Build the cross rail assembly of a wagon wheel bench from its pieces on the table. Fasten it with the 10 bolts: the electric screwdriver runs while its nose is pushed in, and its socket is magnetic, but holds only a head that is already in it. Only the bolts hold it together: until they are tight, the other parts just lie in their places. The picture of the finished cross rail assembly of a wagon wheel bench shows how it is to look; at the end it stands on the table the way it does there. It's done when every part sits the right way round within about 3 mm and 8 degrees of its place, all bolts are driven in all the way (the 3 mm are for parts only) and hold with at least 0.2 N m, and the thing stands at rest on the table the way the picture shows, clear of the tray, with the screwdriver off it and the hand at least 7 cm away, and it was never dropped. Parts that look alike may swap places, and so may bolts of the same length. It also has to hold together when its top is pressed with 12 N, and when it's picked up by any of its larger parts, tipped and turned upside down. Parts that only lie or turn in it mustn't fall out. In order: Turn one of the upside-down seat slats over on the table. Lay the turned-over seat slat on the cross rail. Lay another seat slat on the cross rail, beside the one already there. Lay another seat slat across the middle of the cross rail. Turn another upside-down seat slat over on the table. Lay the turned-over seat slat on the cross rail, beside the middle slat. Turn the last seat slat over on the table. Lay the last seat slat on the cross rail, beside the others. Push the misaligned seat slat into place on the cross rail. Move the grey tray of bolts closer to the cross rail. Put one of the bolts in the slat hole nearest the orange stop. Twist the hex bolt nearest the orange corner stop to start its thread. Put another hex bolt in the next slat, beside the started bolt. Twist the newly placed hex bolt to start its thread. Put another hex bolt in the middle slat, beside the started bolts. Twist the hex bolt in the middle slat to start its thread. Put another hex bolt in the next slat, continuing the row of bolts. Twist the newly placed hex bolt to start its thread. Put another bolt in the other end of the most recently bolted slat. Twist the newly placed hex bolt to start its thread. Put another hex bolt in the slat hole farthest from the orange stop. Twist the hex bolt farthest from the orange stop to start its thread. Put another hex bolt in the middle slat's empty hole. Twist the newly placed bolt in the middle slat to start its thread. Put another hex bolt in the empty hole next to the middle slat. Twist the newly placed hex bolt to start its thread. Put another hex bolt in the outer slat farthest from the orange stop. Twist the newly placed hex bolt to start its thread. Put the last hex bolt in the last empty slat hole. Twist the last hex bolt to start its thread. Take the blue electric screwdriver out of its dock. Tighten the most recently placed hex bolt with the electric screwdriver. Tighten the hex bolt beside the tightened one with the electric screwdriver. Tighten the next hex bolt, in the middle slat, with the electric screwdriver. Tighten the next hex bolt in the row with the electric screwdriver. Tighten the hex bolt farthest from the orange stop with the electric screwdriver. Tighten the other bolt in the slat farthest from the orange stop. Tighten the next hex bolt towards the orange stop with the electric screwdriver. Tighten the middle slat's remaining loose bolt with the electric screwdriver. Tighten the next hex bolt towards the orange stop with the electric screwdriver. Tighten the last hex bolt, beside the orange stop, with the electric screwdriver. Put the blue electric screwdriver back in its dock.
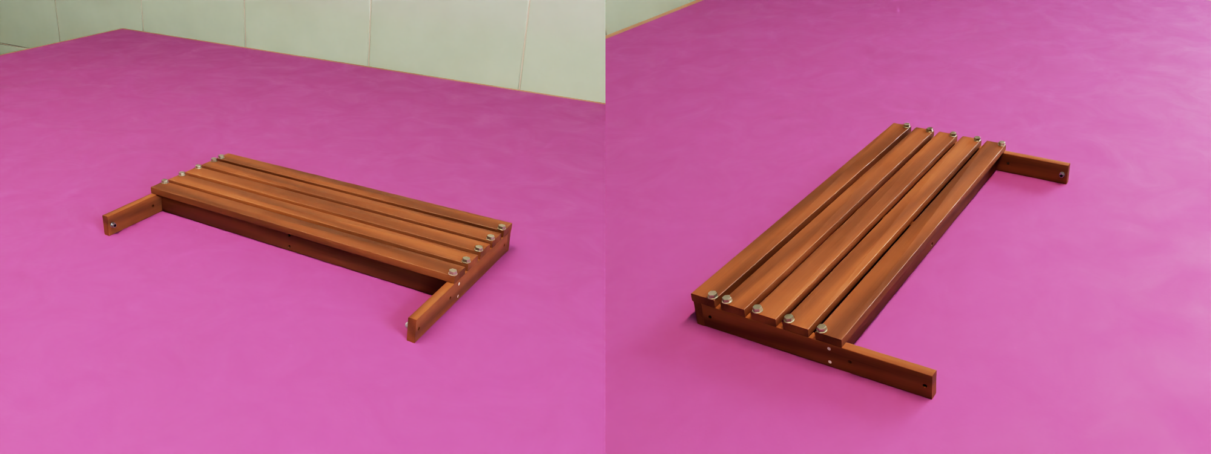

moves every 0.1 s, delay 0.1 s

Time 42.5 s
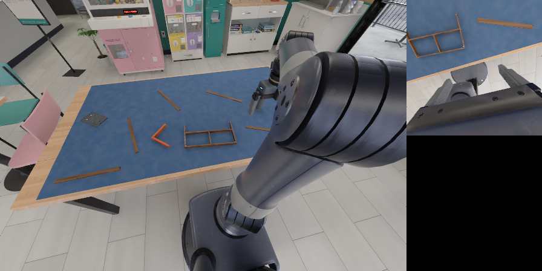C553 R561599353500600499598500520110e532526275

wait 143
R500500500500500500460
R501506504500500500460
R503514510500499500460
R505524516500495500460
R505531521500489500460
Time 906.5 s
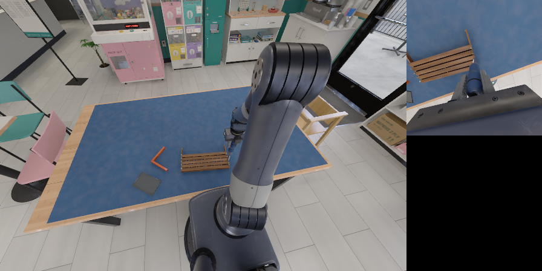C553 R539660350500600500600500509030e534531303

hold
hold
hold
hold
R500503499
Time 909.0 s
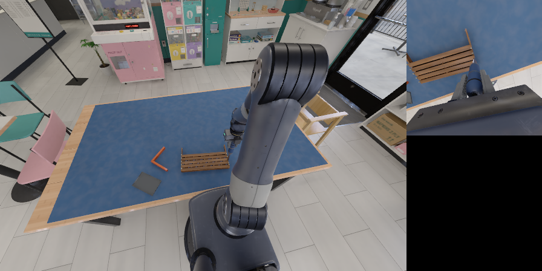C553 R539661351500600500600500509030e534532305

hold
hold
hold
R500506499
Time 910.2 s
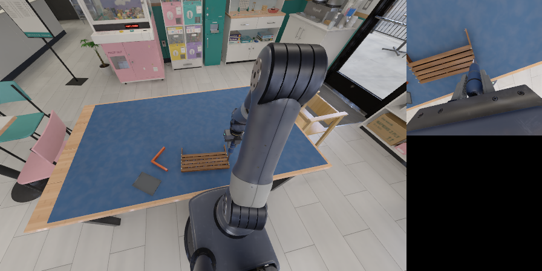C553 R539662351500600500600500509030e534532305

hold
hold
hold
hold
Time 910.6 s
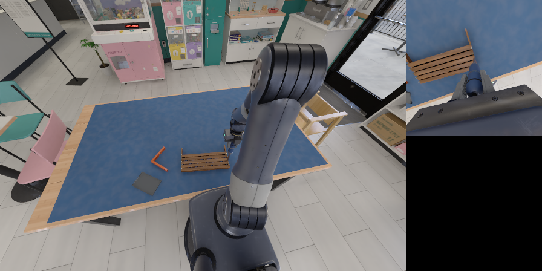C553 R539662351500600500600500509030e534532305

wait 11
R500502499
R501498499
R505498499499500503500
R509500500499500506500
R514501500499500509500
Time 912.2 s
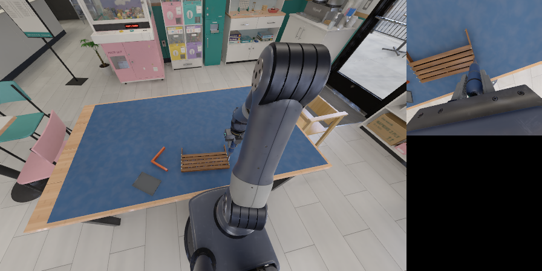C553 R541661351497600499600503509030e536532304

R518502500499500511500
R521504501498500514500
R522505502498500514500
R521505501498500513500
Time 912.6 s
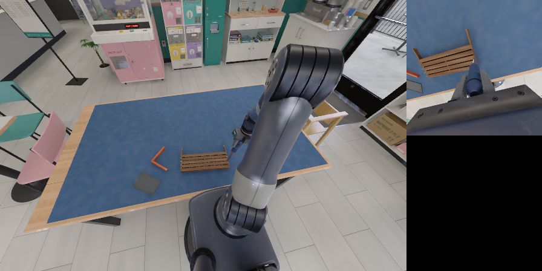C553 R548662351477597498597523509030e547535308

R520505501499500512500
R515503500499500509500
R509500500500500505500
R502496500500500501500
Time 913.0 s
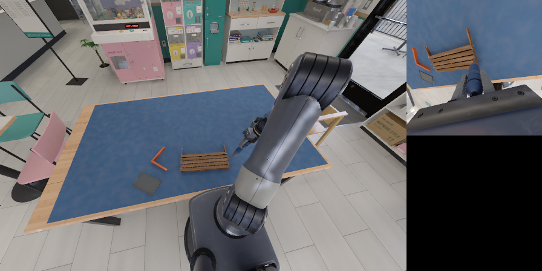C554 R557664352461592496591540509030e557541312

R495491499500500497500
R489489496501500493500
R486489493501500490500
R482490491501500487500
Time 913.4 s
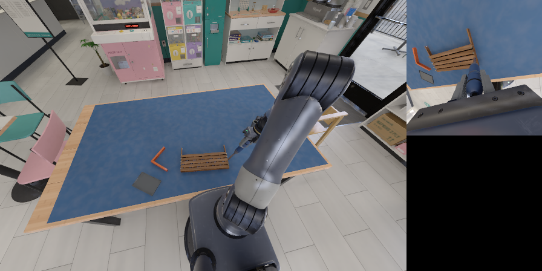C554 R554661351467594497594533510030e550536307

R479491489501500485500
R478494488501500485500
R478495489501500486500
R483497492501500490500
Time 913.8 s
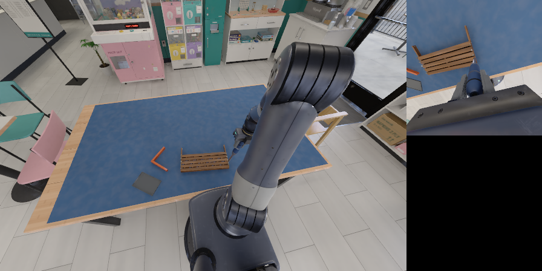C554 R545658346490599498599510510030e538531298

R489499494501500493500
R494501496500500496500
R498501499
R501501500
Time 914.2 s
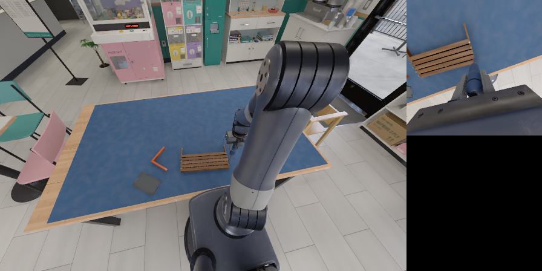C553 R540657344500600499600500509030e534529297

R501500500
hold
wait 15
R500500500
R499502500
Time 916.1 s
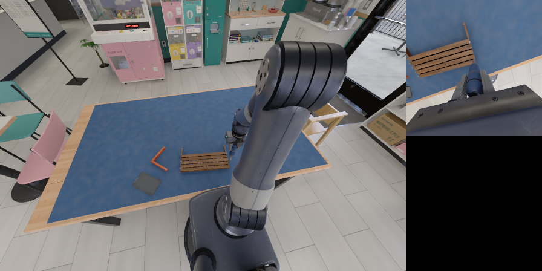C553 R540658344499600499600501509030e534529298

R499502500
R500502499
R501502500
R500502500
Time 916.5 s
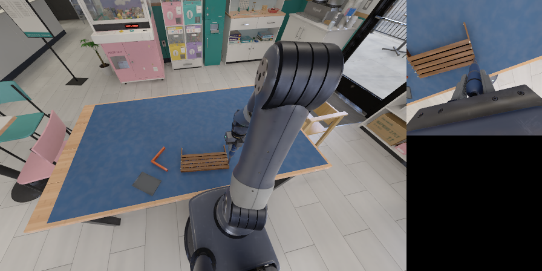C553 R539659344499600499600501509030e534530299

R500503500500500499500
R500504499
hold
hold
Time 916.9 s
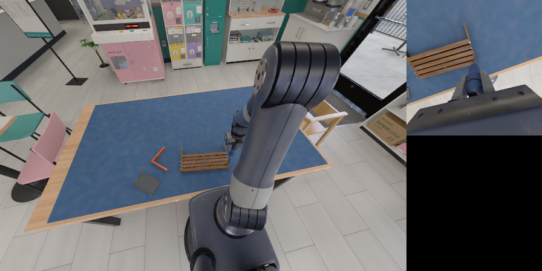C553 R539660345500600499600500509030e534530300

hold
hold
hold
hold
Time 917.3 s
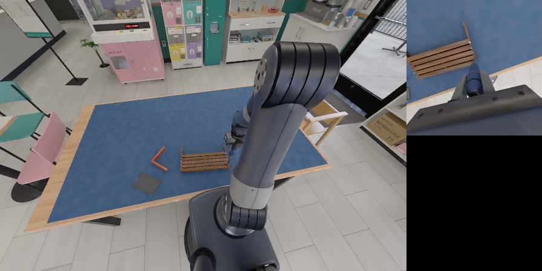C553 R539660345500600499600500509030e534530300

hold
hold
hold
hold
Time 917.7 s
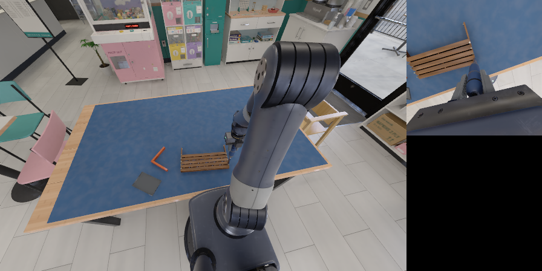C553 R539660345500600499600500509030e534530300

hold
hold
hold
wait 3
R500503499
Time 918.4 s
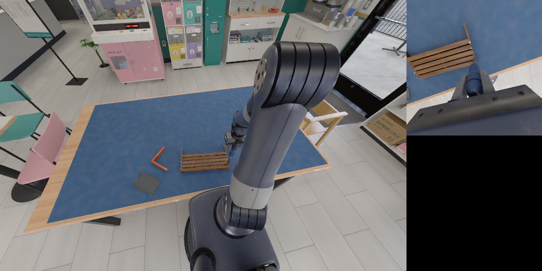C553 R539660345500600499600500509030e534530300

R500504499
R500504499
hold
R500504499
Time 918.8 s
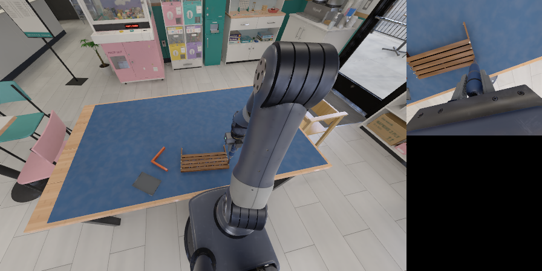C553 R539661345500600499600500509030e534530301

hold
hold
R500504499
hold
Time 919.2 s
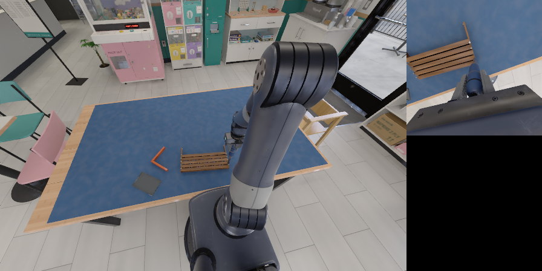C553 R539661345500600499600500509030e534530301

R501504499
R501505499
hold
R500505499
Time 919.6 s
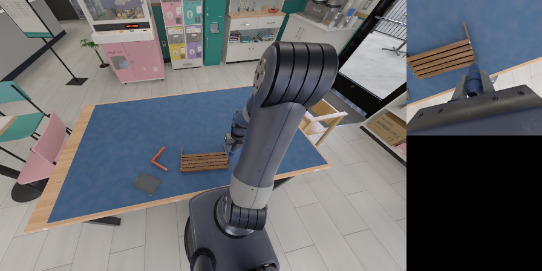C553 R539661345500600499600500509030e534530301

hold
R500506499
hold
hold
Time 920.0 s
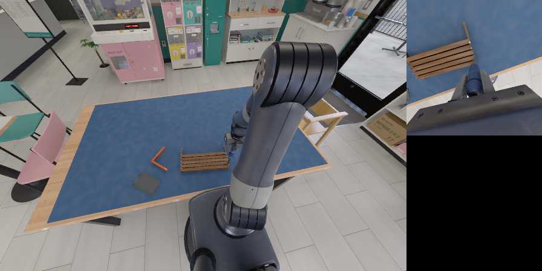C553 R539661345500600499600500509030e534530301

R501507499
hold
hold
R500508499
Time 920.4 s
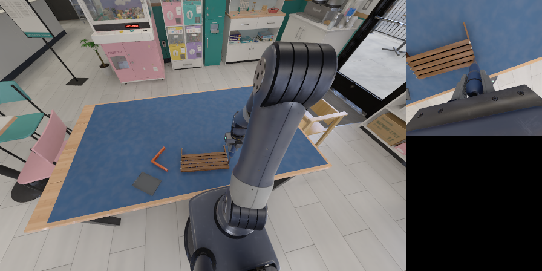C553 R539661345500600499600500509030e534531301

hold
hold
hold
R500509499
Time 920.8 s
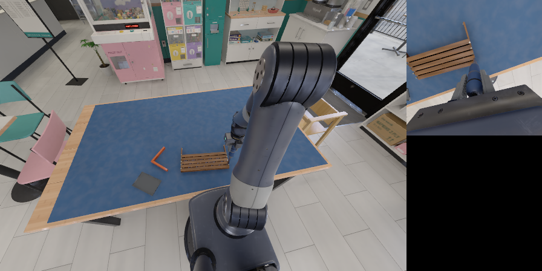C553 R539661345500600499600500509030e534531302

hold
hold
hold
hold
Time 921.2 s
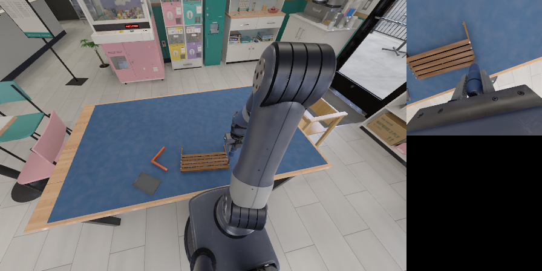C553 R539662345500600499600500509030e534531302

hold
hold
hold
hold
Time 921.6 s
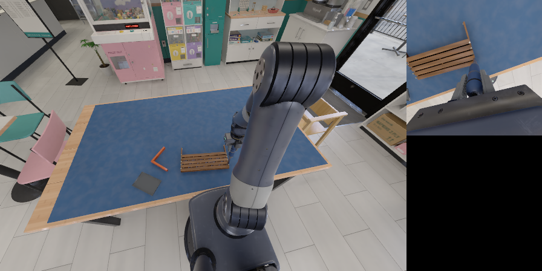C553 R539662345500600499600500509030e534531302

hold
hold
hold
hold
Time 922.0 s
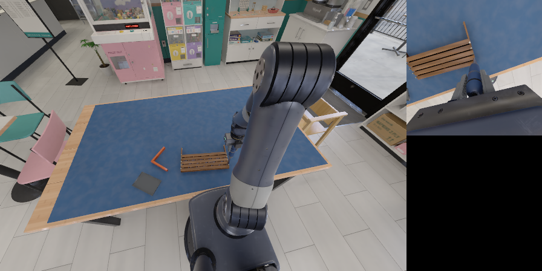C553 R539662345500600499600500509030e534531302

hold
hold
hold
hold
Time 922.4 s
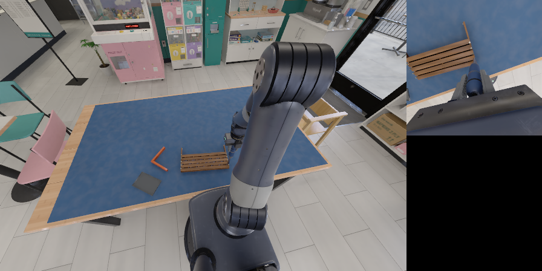C553 R539662345500600499600500509030e534531302

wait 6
R501504499
R501499499
R503497499500501502500
R507499500500501504500
R512501501499500508500
